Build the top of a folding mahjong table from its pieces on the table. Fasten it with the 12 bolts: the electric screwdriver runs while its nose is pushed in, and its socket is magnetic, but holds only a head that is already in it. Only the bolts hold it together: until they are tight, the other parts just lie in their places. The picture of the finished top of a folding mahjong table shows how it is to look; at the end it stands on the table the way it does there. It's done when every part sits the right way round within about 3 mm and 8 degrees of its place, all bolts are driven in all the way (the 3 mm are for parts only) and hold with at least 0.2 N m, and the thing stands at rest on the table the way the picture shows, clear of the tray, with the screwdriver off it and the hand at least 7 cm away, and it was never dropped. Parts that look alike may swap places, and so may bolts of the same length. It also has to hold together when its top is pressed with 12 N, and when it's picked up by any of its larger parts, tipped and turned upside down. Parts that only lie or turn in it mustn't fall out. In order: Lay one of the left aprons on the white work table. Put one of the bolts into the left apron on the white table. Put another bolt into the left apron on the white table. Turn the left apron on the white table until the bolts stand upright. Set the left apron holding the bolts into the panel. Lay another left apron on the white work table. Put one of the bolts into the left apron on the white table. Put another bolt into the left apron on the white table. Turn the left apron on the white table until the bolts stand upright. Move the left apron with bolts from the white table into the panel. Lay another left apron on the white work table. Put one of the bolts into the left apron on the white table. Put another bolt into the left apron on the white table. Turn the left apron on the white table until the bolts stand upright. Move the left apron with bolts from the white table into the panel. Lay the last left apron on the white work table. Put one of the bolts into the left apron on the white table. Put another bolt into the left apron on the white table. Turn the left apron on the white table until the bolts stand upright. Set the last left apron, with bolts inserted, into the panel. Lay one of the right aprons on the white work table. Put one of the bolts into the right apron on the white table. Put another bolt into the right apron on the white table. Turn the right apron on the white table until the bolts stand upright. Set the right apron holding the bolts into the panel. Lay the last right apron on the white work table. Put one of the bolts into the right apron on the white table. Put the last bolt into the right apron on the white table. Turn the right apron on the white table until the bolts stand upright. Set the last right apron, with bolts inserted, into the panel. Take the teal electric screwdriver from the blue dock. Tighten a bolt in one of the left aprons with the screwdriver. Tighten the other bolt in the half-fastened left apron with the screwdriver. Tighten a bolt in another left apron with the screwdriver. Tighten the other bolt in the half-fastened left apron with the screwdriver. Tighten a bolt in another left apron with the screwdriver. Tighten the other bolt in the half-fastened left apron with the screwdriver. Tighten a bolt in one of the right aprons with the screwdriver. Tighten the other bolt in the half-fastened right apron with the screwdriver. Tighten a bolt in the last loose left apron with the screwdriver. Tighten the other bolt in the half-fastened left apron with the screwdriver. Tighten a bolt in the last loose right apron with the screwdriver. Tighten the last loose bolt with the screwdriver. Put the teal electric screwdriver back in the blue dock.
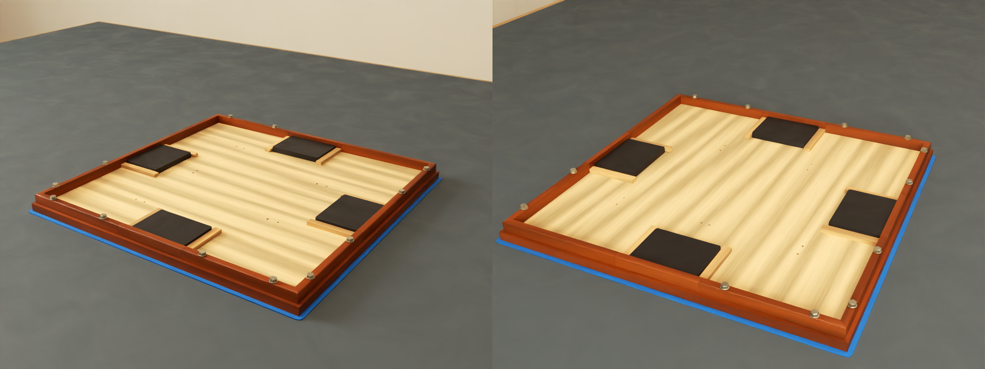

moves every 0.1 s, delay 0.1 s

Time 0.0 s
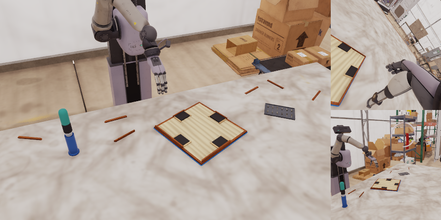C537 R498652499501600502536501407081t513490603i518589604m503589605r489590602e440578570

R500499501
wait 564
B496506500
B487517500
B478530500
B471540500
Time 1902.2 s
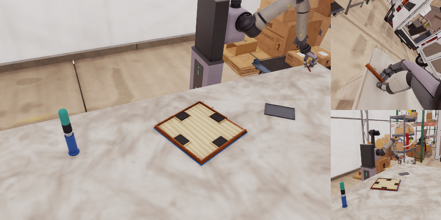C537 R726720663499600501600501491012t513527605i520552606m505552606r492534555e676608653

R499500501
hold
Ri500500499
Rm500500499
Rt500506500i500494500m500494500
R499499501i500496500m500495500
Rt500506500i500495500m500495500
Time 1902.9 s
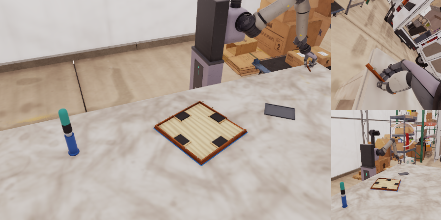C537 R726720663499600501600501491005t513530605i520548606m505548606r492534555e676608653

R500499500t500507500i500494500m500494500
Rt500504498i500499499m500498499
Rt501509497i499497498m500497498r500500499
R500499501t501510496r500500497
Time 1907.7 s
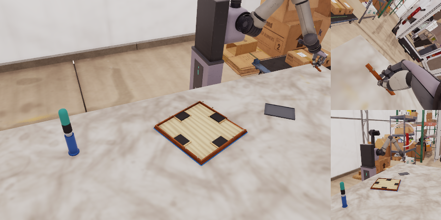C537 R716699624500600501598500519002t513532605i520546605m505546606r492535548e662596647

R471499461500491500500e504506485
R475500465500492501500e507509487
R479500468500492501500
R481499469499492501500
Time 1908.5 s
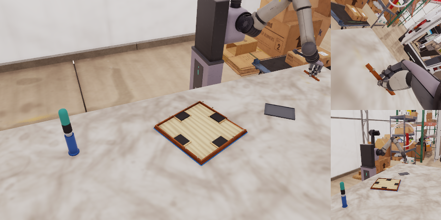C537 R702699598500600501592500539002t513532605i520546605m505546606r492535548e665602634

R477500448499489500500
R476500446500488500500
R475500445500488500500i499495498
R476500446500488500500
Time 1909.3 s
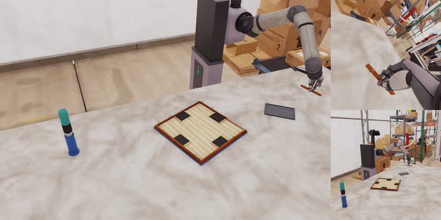C537 R687699561500600501578499563002t513532605i520546605m505546606r492535548e662621609

R491499480500496500500
R494499489
R497499496499499500500
hold
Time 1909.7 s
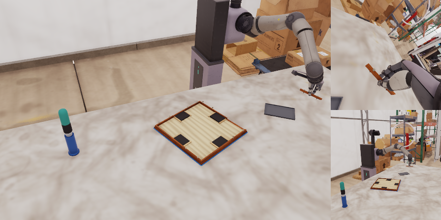C537 R685699556500600501575499566002t513532605i520546605m505546606r492535548e660625604

hold
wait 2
B499500500
B493500500
B484500500
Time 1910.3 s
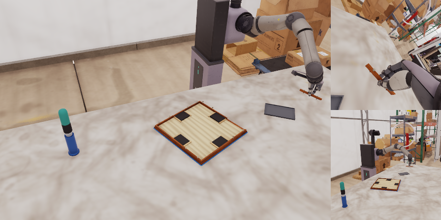C537 R685699556500600500575500566002t513532605i520546605m505546606r492535548e660625605

R498499500 B473500501
B463499501
B455499501
B448499500
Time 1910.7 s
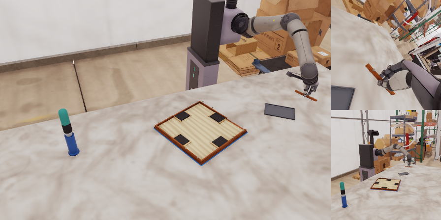C537 R674699551500600500575500566002t513532605i520546605m505546606r492535548e647625599

B441500501
B436499501
B432499501
B430499501
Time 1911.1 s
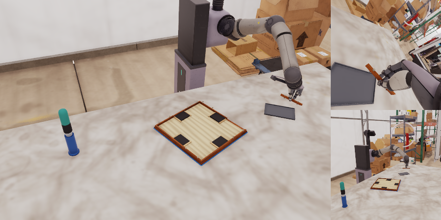C537 R650699542500600500575500566002t513532605i520546605m505546606r492535548e622625589

B429499501
B429499501
R500499501500499500500 B431499501
B435499501
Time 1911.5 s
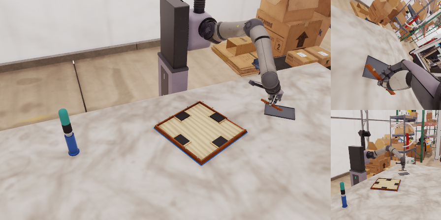C537 R626700532500600500575500566002t513532605i520546605m505546606r492535548e602625581

B440499501
B445500501
B452500501
B461499500
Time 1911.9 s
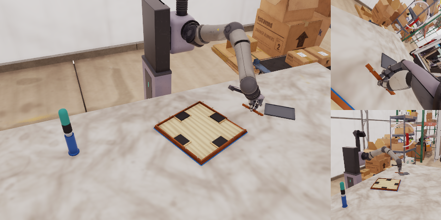C537 R600700521500600501574499567002t513532605i520546605m505546606r492535548e574625569

B470499500
B479500500
B489500501
hold
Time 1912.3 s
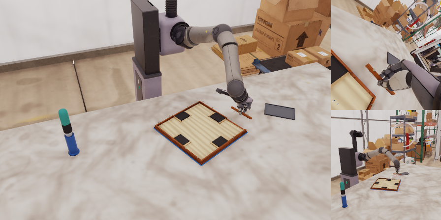C537 R590700517500600501574499567002t513532605i520546605m505546606r492535548e566626566

hold
hold
hold
hold
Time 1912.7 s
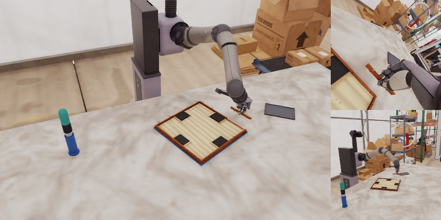C537 R590700517500600500574500567002t513532605i520546605m505546606r492535548e565625565

hold
hold
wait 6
R499501500
R497505499
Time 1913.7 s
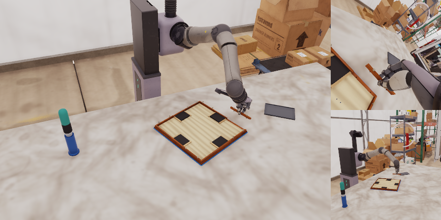C537 R590700517500600501574499567002t513532605i520546605m505546606r492535548e565626565

R494511497500501500500
R491519495
R490523494
R492522496
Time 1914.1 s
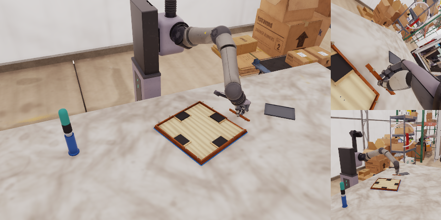C537 R588704515500600501575499567002t513532605i520546605m505546606r492535548e564629563

R495517498500501500500
R498510500
R500506501
R500502501
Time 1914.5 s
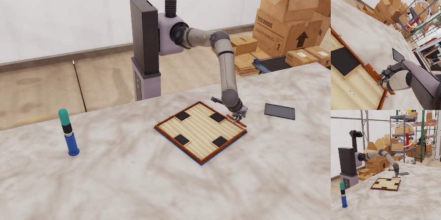C537 R586710514500600501575499566002t513532605i520546605m505546606r492535548e563632561

hold
hold
hold
hold
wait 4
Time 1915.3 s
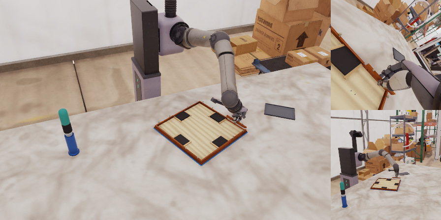C537 R586710514500600501575499566002t513532605i520546605m505546606r492535548e563632561

hold
hold
hold
hold
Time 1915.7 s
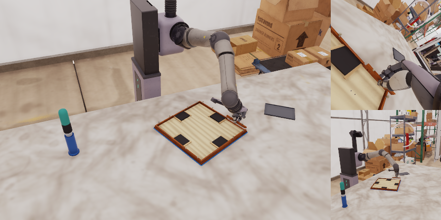C537 R586710514500600501575499566002t513532605i520546605m505546606r492535548e563632561

hold
hold
hold
hold
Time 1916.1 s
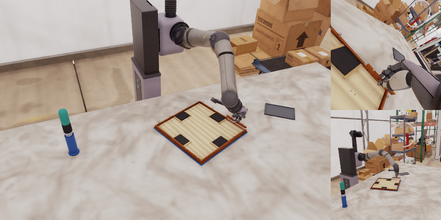C537 R586710514500600501575499566002t513532605i520546605m505546606r492535548e563632561

hold
Rt502510497
hold
hold
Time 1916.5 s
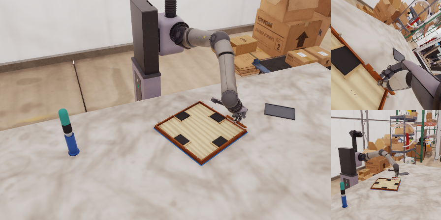C537 R586710514500600501575499566002t513532605i520546605m505546606r492535548e563632561

Rt501510497
hold
hold
hold
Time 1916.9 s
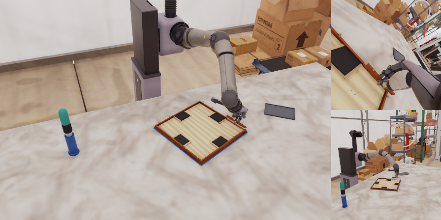C537 R586710514500600501575499566001t513532605i520546605m505546606r492535548e563632561

hold
hold
hold
hold
hold
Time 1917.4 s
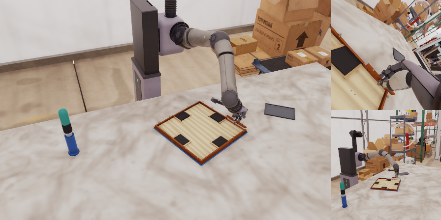C537 R586710514500600501575499566001t513532605i520546605m505546606r492535548e563632561

hold
hold
hold
hold
hold
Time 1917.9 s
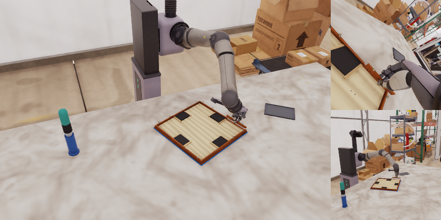C537 R586710514500600501575499566001t513532605i520546605m505546606r492535548e563632561

hold
hold
hold
hold
hold
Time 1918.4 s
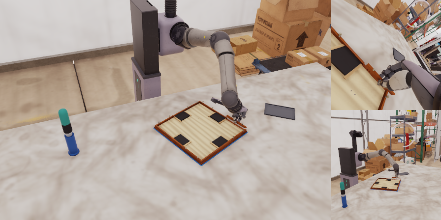C537 R586710514500600501575499566001t513532605i520546605m505546606r492535548e563632561

hold
hold
hold
hold
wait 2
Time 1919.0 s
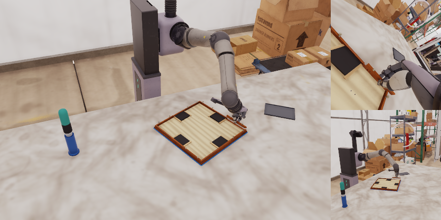C537 R586710514500600501575499566001t513532605i520546605m505546606r492535548e563632561

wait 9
R501501503499499499500
R503502505498498498500
R505504508497498497500
R506505509496498497500
